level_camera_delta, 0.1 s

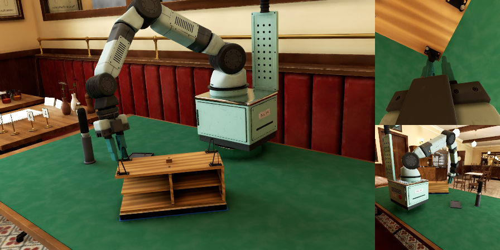R -247 425 1098, 16 97 -17, -77 1 -64, 22. Camera 573, -2 30 95, 100 8 0

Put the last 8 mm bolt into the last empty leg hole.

R498482503500500500500
